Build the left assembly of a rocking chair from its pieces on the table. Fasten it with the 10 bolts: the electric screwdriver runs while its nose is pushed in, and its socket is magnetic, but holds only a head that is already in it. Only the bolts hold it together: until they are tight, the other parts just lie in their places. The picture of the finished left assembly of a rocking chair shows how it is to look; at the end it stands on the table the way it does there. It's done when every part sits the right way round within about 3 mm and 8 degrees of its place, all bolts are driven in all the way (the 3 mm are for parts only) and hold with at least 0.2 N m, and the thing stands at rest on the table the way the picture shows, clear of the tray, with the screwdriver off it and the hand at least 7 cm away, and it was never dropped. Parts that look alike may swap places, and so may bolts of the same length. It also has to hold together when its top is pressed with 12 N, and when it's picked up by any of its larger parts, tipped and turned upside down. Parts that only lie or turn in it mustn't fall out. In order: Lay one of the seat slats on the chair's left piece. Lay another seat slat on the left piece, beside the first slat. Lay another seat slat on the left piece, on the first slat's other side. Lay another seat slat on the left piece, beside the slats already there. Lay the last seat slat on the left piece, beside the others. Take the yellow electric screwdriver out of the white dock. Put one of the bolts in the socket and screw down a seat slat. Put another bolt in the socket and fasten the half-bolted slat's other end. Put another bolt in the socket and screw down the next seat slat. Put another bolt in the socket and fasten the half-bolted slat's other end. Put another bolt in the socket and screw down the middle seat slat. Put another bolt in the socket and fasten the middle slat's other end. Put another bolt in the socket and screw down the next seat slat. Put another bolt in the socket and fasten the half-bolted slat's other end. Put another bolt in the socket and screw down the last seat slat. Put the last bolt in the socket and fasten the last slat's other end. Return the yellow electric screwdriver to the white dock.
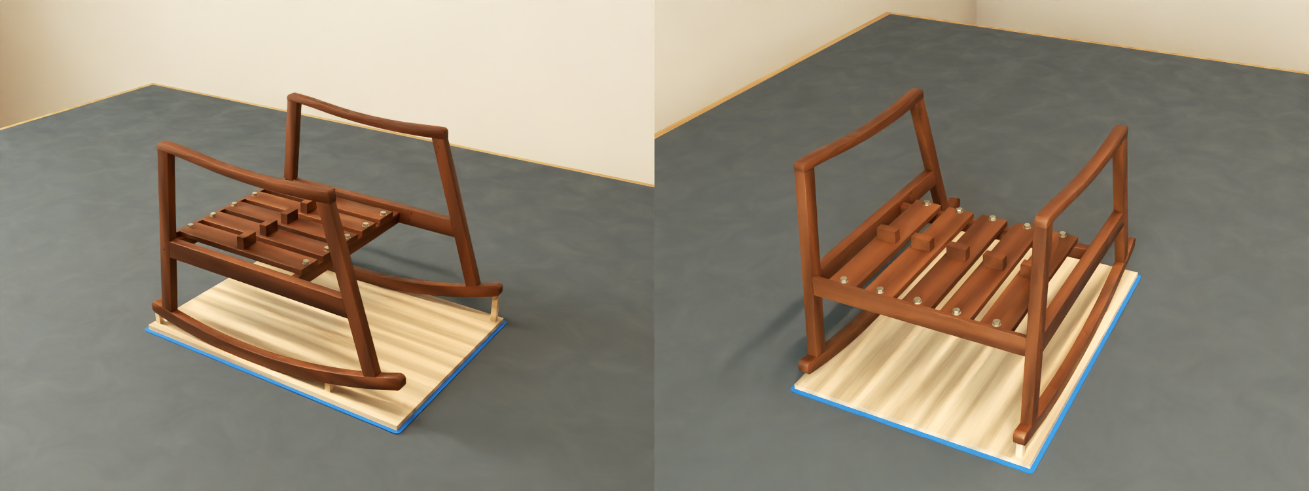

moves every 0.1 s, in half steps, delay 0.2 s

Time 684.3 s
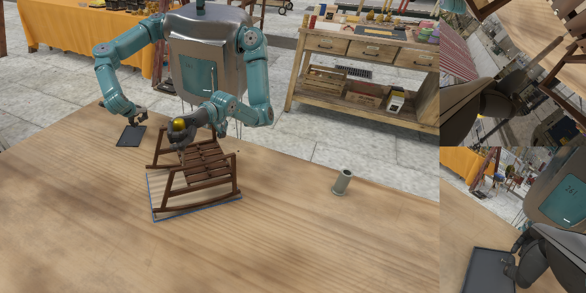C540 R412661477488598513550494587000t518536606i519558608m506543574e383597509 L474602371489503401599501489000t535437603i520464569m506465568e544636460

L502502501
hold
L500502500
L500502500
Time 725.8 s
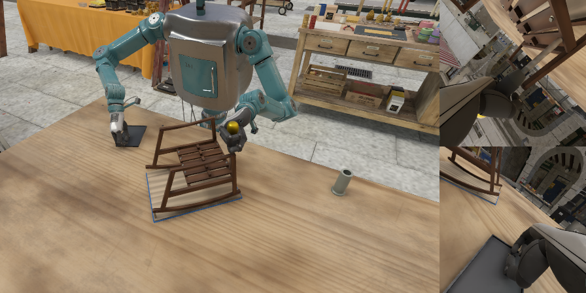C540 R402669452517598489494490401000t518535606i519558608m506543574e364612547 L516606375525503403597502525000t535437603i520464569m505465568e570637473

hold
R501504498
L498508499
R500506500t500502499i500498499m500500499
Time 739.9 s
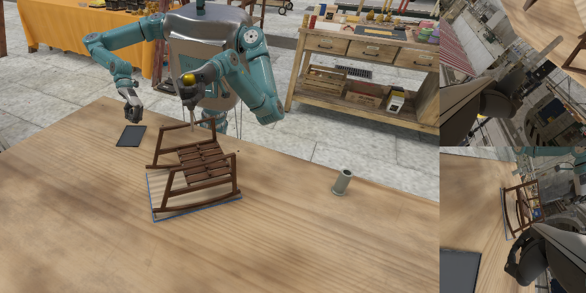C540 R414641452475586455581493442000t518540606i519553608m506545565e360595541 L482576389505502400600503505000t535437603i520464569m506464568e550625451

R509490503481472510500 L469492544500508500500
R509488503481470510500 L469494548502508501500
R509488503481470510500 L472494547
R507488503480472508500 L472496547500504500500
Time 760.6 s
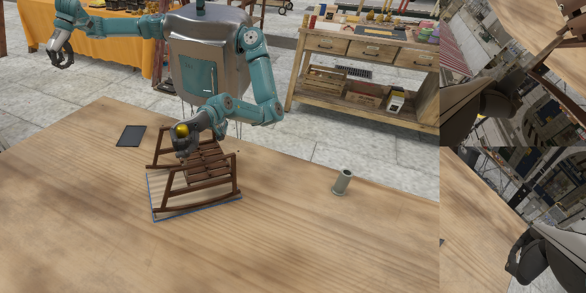C540 R355597478500600500455500411000t518542606i519552607m506545565e354582564 L480601363508501400600503508000t535437603i520464569m505464568e550629453

hold
hold
hold
hold
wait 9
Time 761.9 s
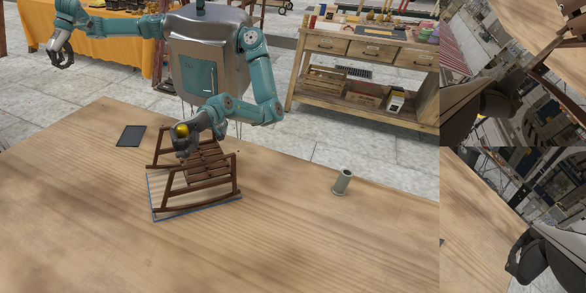C540 R355597478500600500455500411000t518542606i519552607m506545565e354582564 L480601363508501400600503508000t535437603i520464569m505464568e550629453

L502500501
L502504501
L501506498
hold
L500502500
L499502502
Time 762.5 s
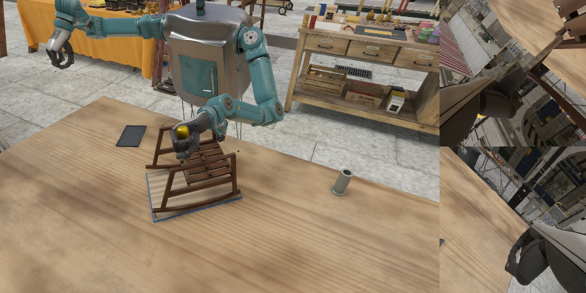C540 R355597478500600500455500411000t518542606i519552607m506545565e354582564 L480602362508502400600503508000t535437603i520464569m505464568e551629454

hold
L500502500
L502502501
L502502501
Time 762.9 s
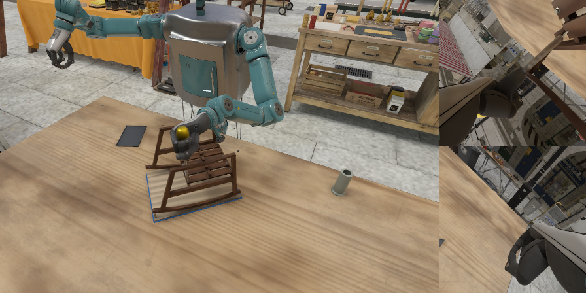C540 R355597478500600500455500411000t518542606i519552607m506545565e354582564 L480603363508501400600503508000t535437603i520464569m505464568e551629454

L500502500
L500504500
L500504500
L500502500
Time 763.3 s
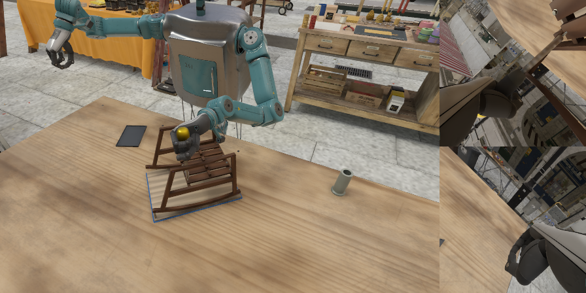C540 R355597478500600500455500411000t518542606i519552607m506545565e354582564 L480603363508501400600503508000t535437603i520464569m505464568e551630454

L500502500
L499504502
hold
L500502500
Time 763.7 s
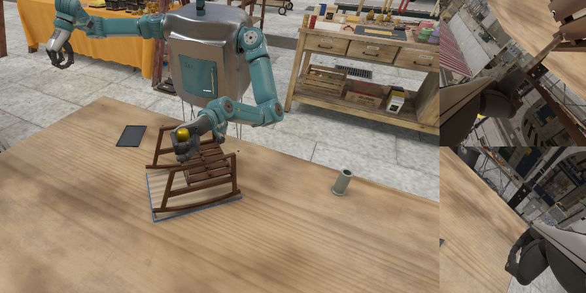C540 R355597478500600500455500411000t518542606i519552607m506545565e354582564 L480604363508502400600503508000t535437603i520464569m505464568e551630455

hold
hold
hold
hold
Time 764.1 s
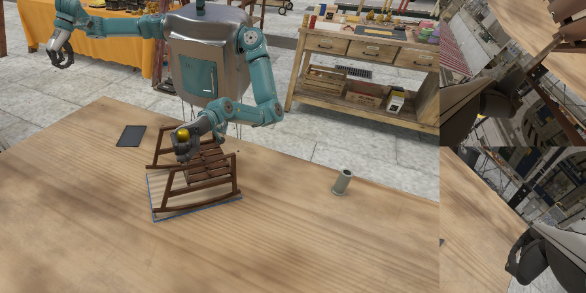C540 R355597478500600500455500411000t518542606i519552607m506545565e354582564 L480604363508502400600503508000t535437603i520464569m505464568e551630455

hold
hold
L500504500
L500506500
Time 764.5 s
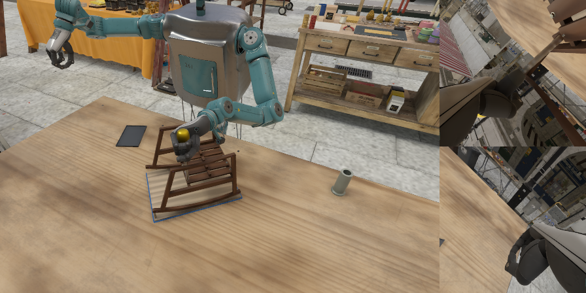C540 R355597478500600500455500411000t518542606i519552607m506545565e354582564 L480604363508502400600503508000t535437603i520464569m505464568e551630455

L500508500
L500510500
hold
R500500500 L500508500
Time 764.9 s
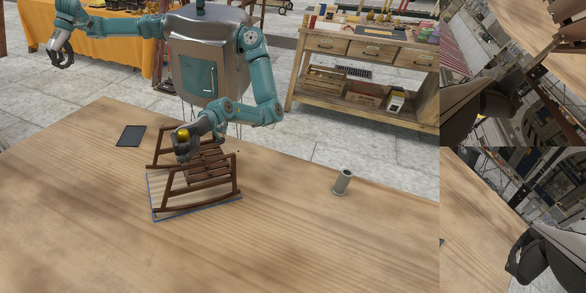C540 R355597479500600500455500411000t518542606i519552607m506545565e354582564 L480605363508502400600503508000t535437603i520464569m505464568e551630455

L500508500i502490487
L500510500
Lm500489489
hold
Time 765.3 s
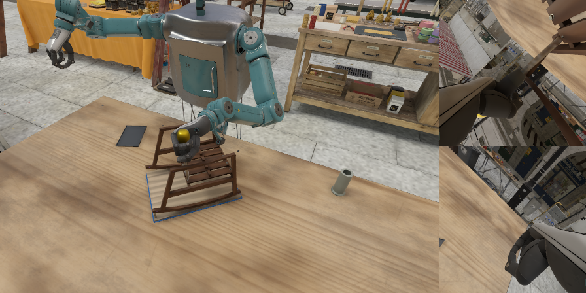C540 R355597479500600500455500411000t518542606i519552607m506545565e354582564 L481605363508502400600503508000t535437603i520464569m505464568e551630455

L498510499
hold
L500510500
hold
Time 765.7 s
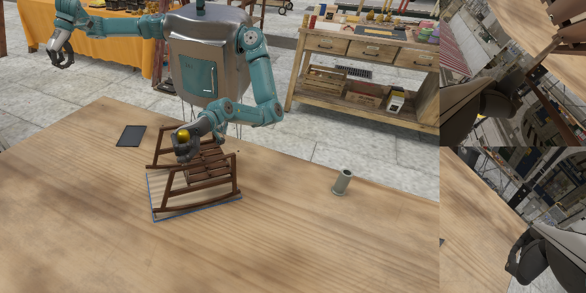C540 R355597479500600500455500411000t518542606i519552607m506545565e354582564 L480605363508502400600503508000t535437603i520464569m505464568e551630455

hold
hold
L498510499
hold
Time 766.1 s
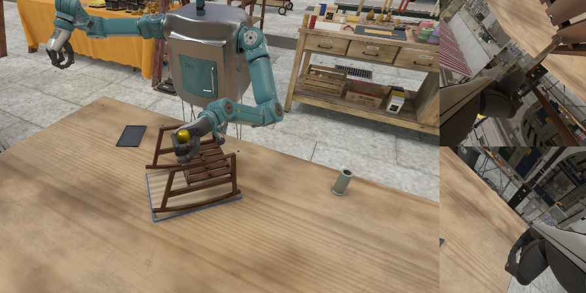C540 R355597479500600500455500411000t518542606i519552607m506545565e354582564 L481605363508502400600503508000t535437603i520464569m505465568e551630455

hold
L500510500
hold
hold
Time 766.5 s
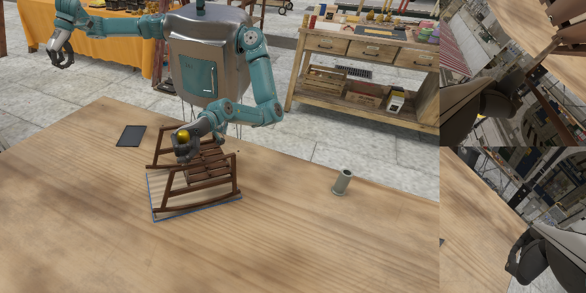C540 R355597479500600500455500411000t518542606i519552607m506545565e354582564 L480606363508502400600503508000t535437603i520464569m505464568e551631455

Lm501489490
hold
L500510500
hold
